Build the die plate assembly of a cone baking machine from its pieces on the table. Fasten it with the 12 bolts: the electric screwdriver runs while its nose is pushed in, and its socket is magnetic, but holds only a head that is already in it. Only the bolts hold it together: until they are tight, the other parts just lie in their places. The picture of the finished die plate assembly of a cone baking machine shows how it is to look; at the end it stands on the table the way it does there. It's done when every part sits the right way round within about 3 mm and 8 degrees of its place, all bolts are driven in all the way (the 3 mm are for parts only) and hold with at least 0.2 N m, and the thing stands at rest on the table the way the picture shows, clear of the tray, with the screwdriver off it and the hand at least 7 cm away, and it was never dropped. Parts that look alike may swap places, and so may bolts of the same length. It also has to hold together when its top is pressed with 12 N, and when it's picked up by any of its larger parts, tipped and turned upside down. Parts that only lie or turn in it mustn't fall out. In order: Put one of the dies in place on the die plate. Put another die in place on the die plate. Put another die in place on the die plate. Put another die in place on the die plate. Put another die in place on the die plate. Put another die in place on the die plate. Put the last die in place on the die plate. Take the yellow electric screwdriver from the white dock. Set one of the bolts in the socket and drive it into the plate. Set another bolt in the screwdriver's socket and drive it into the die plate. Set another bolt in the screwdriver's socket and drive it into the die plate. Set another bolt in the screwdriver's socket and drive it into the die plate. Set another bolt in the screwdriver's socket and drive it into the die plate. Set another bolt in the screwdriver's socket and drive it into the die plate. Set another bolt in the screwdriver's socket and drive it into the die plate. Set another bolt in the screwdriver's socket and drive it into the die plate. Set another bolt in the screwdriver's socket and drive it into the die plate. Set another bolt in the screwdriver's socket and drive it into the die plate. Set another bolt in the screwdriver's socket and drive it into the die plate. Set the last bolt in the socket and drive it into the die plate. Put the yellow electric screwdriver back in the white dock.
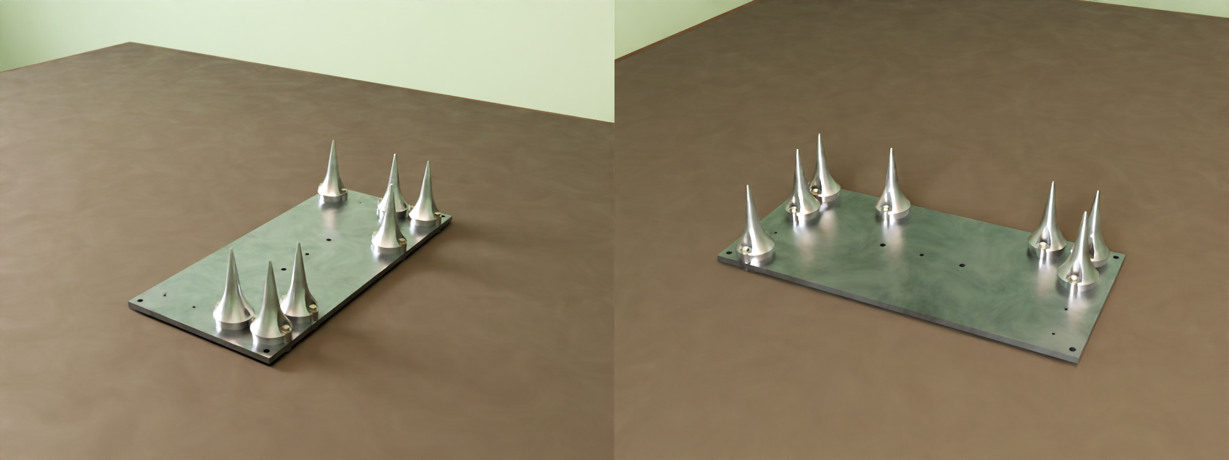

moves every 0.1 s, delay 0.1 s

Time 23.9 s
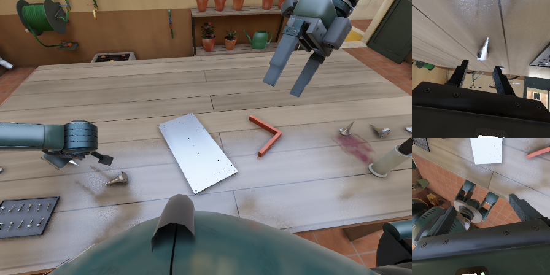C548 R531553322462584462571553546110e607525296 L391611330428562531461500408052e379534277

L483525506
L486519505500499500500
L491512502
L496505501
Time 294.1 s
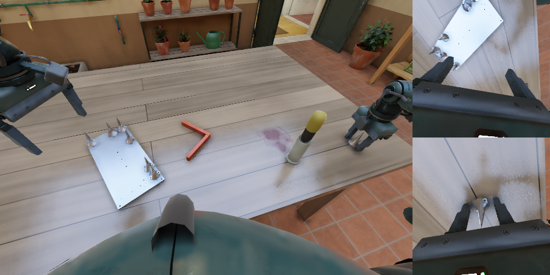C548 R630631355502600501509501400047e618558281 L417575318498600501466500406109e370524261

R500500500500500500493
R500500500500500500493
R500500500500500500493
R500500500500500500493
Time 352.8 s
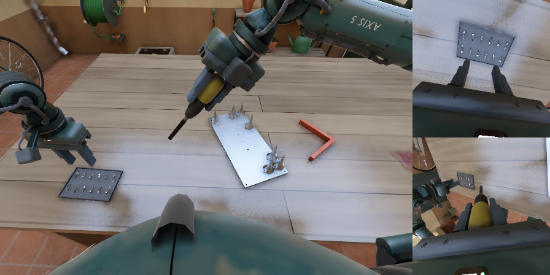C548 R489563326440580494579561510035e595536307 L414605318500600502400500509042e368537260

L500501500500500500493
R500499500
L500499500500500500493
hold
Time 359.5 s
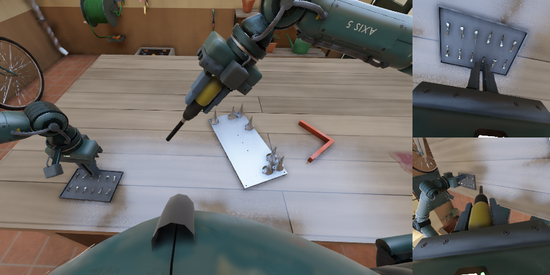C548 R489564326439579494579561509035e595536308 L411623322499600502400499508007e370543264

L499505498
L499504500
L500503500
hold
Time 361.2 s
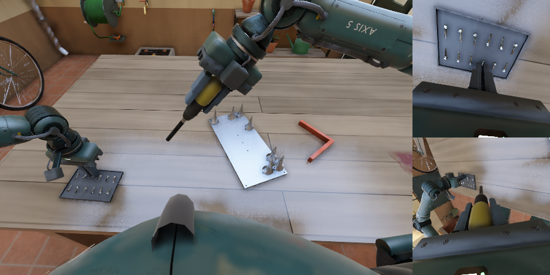C548 R489564326439579494579561509035e595536308 L411625321500600502400500508002e370544264

hold
hold
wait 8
L500500500
L501496499500499499500
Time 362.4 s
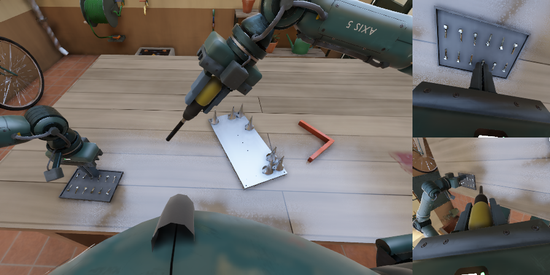C548 R489564326439579494579561509035e595536308 L411625321500600502400500508002e370544264

L506491500500494497500
L513485500500488495500
L521483501499480492500
L528483501499473488500
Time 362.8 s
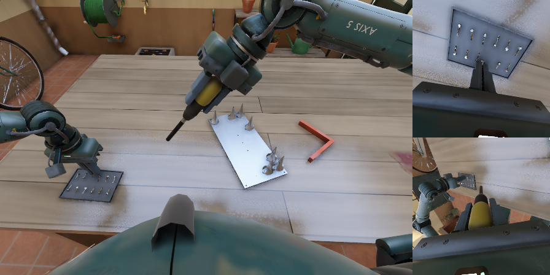C548 R489564326439579494579561509035e595536308 L415620321505600503400505496002e370543263

L534484501497468485500
L538485501495465483500
L540484502493464483500
L540483502491465483500e501499503
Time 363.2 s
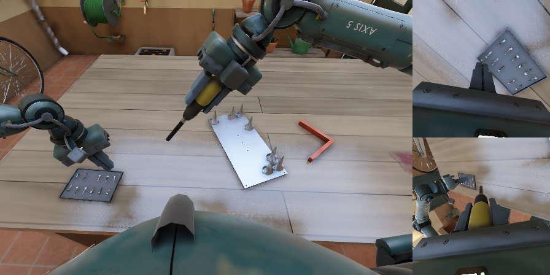C548 R489564326439579494579561509035e595536308 L429614321524597504416523451002e370543263

L540483501489465482500
L539483501487466481500
L539484501485467481500
L538484501483468481500
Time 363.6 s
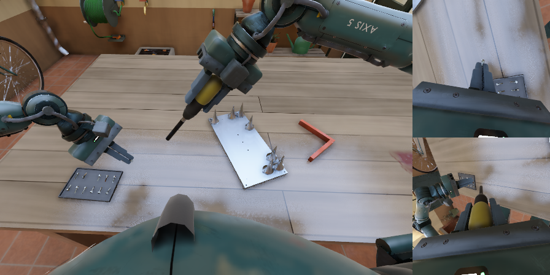C548 R489563326439579494579561509035e595535308 L448606322548587506464526411002e371543265

L537483500482471482500
L536482501482474484500e504499508
L532482502485479486500
L525484502488485490500
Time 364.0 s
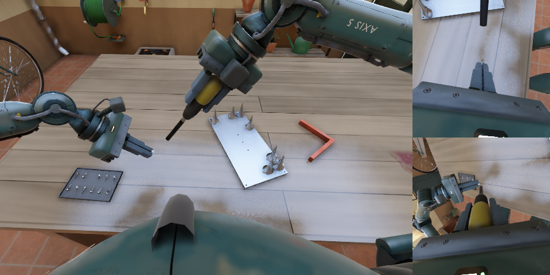C548 R489563326439579494579561509035e595535308 L461599322563577507501508400002e372544267

L517487500493491493500
L511490500497496497500
L505494500499499499500
hold
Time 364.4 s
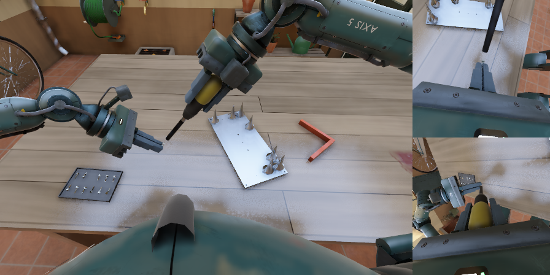C548 R489563326439579494579561509035e595535308 L468594322569572508513499401002e373543270

L500500501
hold
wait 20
L501498500
L502496501
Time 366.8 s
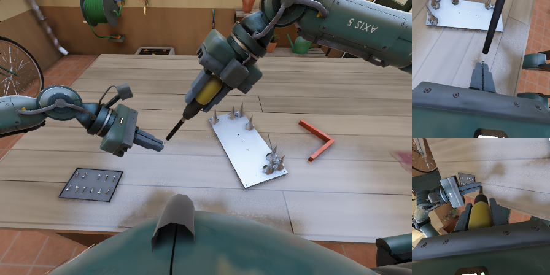C548 R489563326439579494579561509035e595535308 L468594322569572508513498401002e373543270

L504495501501501500500
L504494501
L504494501
L504494501
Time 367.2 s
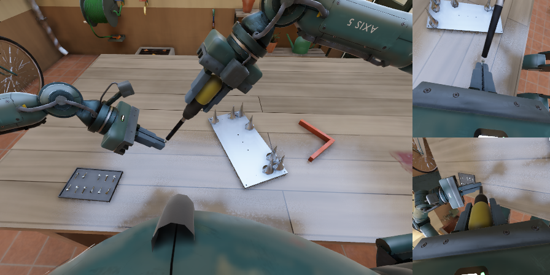C548 R489563326439579494579561509035e595535308 L470591323569572508512499401002e374542271

L504495501
L503496501
L504495500
L505494500501500499500
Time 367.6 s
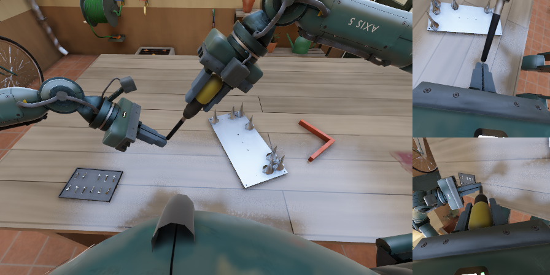C548 R489562326439579494579561509035e595535308 L471590323568573508512499401002e375542272

L505493500
L506492500
L506492500
hold
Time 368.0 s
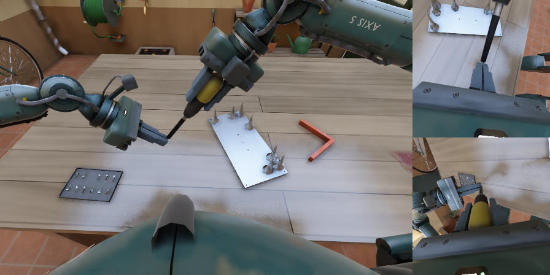C548 R489562326440579494579561509035e595535308 L472589323568573508512500401001e375541273

hold
hold
L502497500
L501498500
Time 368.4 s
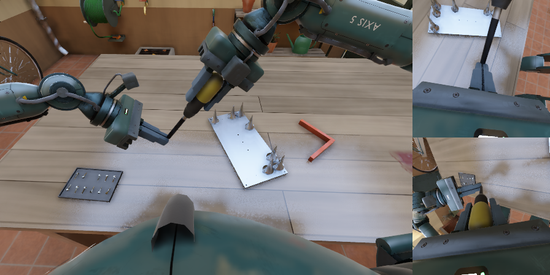C548 R489562326439579494579561509035e595535308 L472588323568573508512500401002e375541273

L500499500
L500499500
L501499500
L501499500
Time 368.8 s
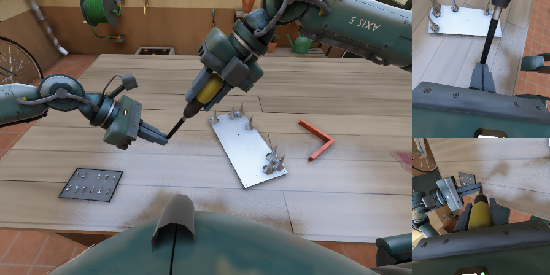C548 R489562326439579494579561509035e595535308 L472589323568573508512500401002e375541273

L501500500
L500500500
L500500500
L500500500
